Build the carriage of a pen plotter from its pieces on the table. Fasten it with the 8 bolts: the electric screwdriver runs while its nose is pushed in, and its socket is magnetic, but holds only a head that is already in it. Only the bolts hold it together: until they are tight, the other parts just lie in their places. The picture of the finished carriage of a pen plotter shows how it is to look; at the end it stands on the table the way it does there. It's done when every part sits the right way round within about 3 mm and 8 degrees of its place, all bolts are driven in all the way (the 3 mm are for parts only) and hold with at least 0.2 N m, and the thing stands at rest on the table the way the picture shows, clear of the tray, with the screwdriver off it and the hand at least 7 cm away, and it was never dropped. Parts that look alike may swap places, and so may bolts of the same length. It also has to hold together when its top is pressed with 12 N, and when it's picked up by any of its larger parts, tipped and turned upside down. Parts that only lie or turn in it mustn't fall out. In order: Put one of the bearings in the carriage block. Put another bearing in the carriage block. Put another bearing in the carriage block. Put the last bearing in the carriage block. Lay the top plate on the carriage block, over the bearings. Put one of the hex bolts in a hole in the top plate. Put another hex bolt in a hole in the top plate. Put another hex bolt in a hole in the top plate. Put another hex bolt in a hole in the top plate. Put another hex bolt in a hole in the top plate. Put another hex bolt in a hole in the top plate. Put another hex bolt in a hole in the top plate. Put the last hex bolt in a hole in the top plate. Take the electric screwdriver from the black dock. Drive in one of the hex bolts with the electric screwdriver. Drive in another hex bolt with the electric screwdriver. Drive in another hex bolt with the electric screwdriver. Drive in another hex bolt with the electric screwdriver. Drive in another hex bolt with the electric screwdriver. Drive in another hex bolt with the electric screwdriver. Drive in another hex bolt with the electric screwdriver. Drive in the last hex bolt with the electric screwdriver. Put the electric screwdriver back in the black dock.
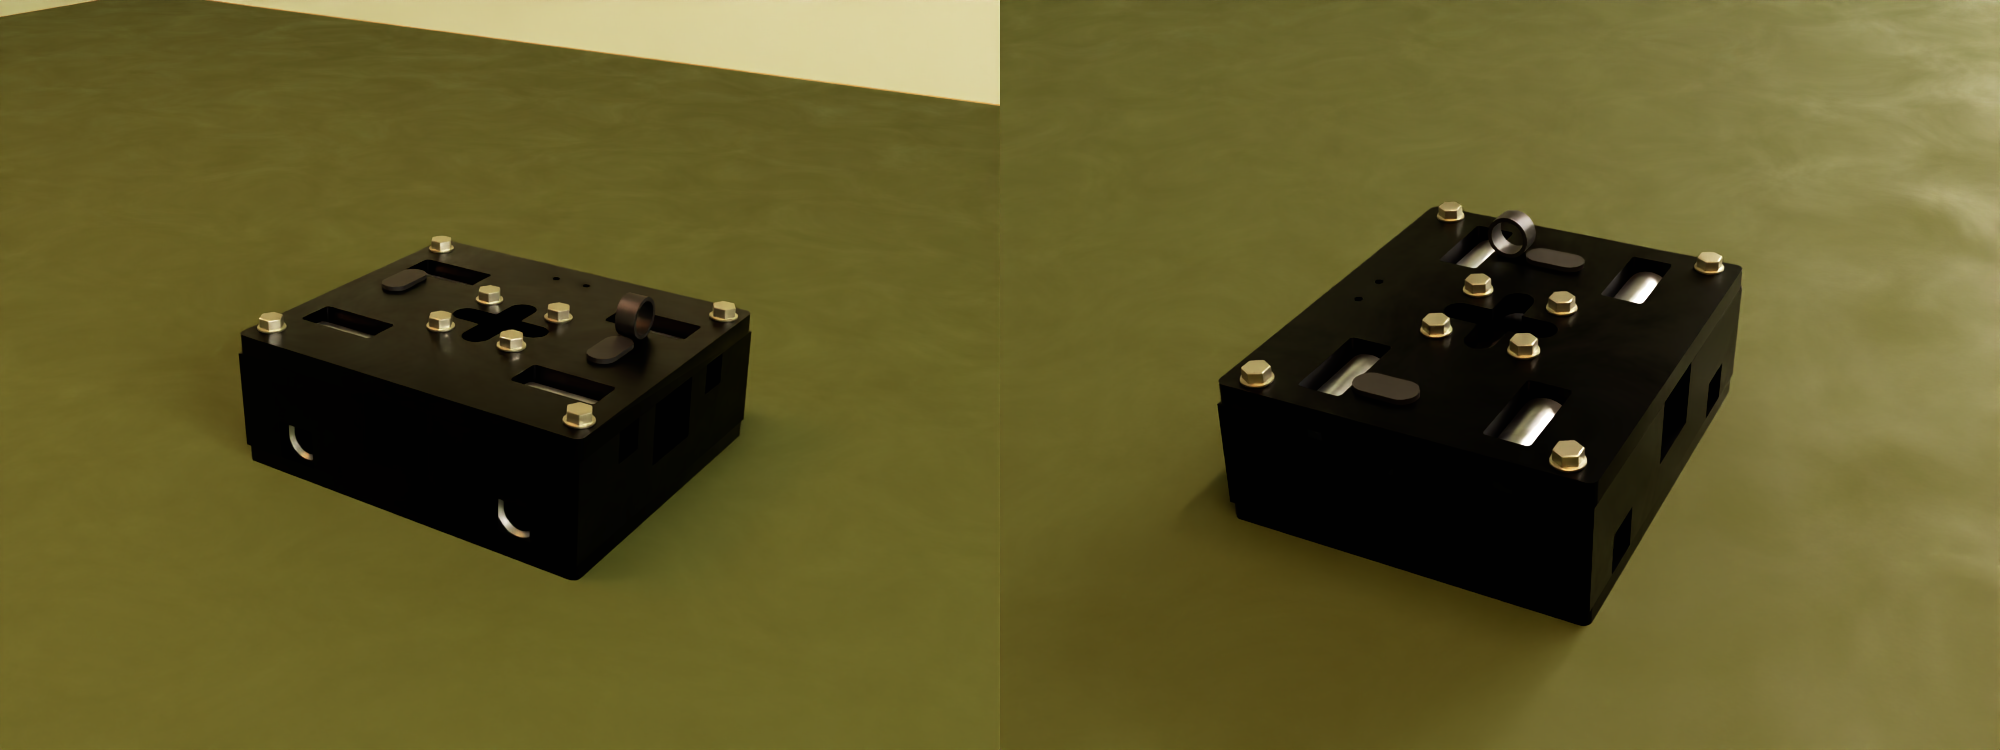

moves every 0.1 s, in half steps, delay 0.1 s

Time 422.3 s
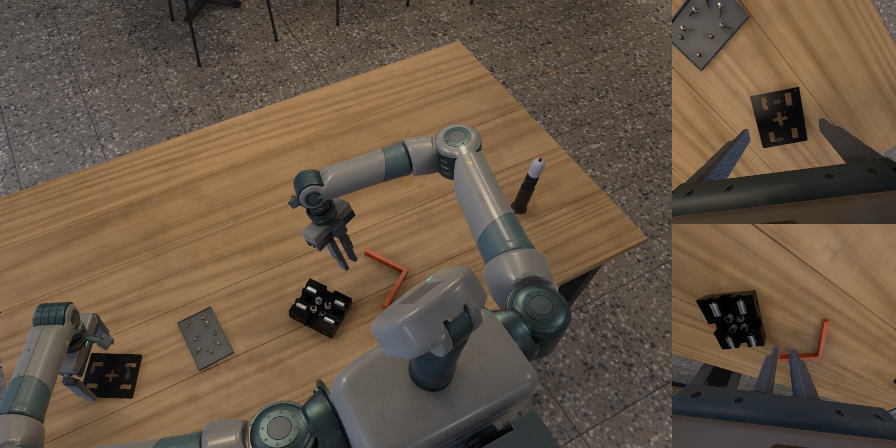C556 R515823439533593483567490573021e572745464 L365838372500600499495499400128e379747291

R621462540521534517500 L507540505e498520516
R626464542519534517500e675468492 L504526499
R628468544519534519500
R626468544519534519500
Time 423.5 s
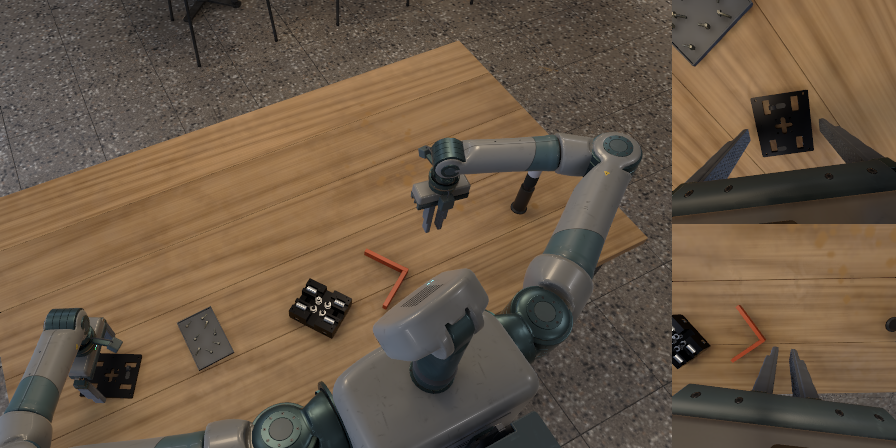C556 R566811458500600500596500529021e649736449 L366845374500600500497500400128e379751294

hold
hold
hold
hold
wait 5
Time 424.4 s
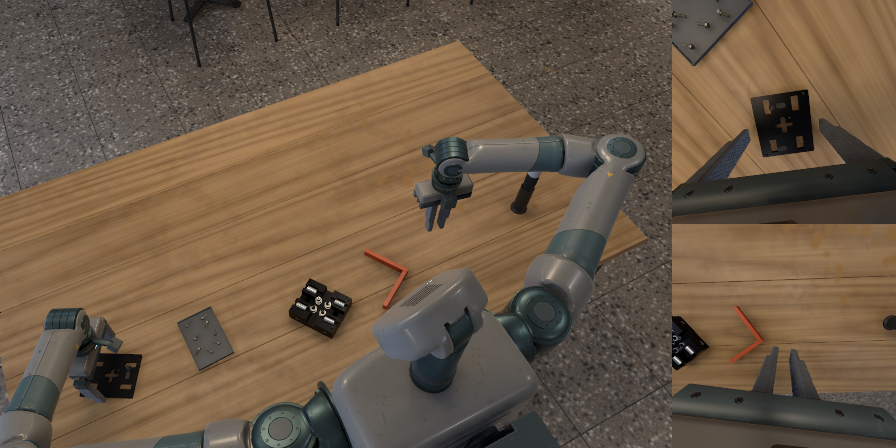C556 R567811458500600500596500528021e651736448 L366846374500600500497500400128e379751294

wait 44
L502500500
L502506500
L504514499
L504524499
L504528499
L502526498
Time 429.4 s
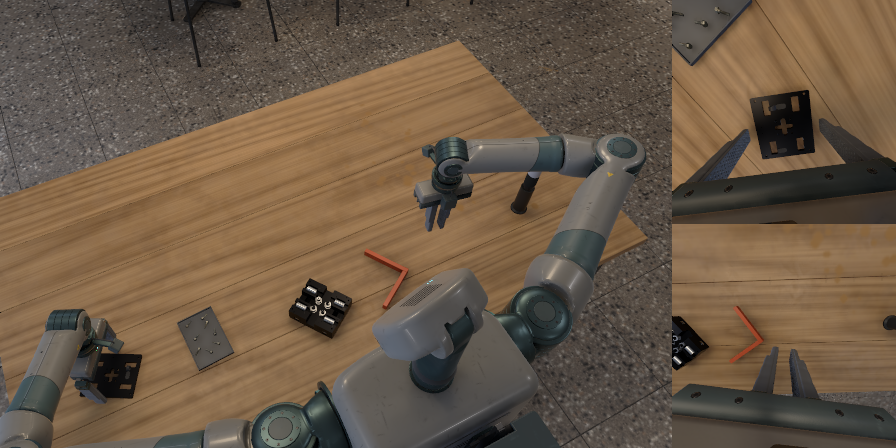C556 R567811458500600500596500528021e651736448 L366848374500600500497500400128e379752294

L502518498
L502510498500500500500
hold
L502500500
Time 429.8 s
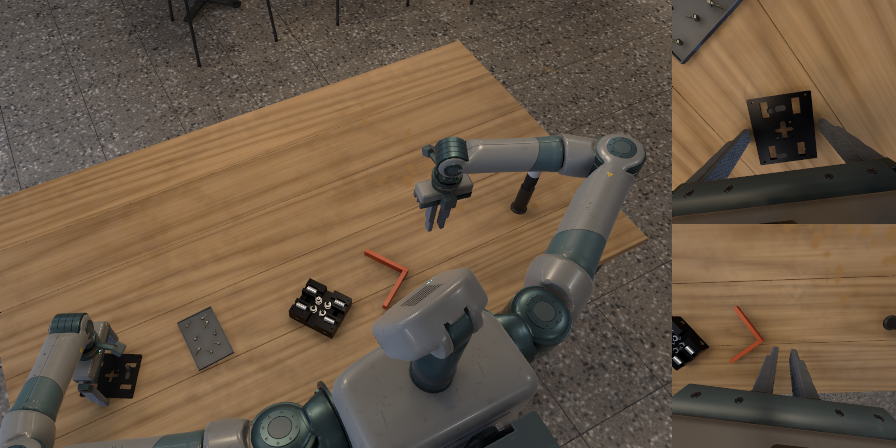C556 R567811458500600500596500528021e651736448 L366851374500600500497500400128e379753295

L502498500500500500460
L502498500500500500460
L502498500500500500460
L502498500500500500490
